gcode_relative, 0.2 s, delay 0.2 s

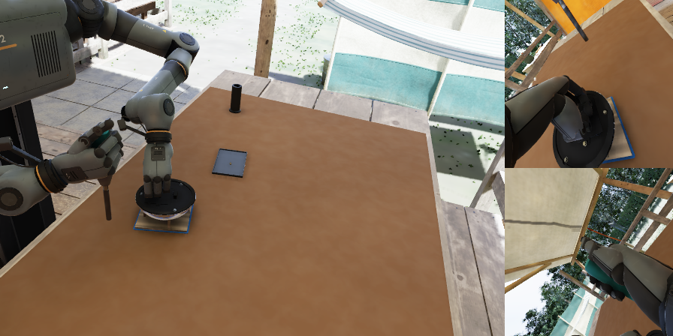R 518 -106 1084, -1 94 34, 99 -5 16, 0, tips 71 93 79, 24 36 85, 6 26 71, -12 23 63. L 490 15 827, 0 -1 -100, -65 76 -1, 0, tips 13 -40 104, 24 -41 103, 6 -45 63, -14 -43 56. Base. Camera 1048 -614 1478, -35 76 -55, 87 48 10

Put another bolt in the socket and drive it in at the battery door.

T1 G91 G1 X-0.1 Y1.3 Z0.4
T2 G91 G1 X-0.7 Y0.8 Z0.3
T2 M100 (thumb) -1.5 6.5 5.5
T2 M100 (index) 0.9 -7.0 5.0
T2 M100 (ring) -0.1 -0.2 0.9
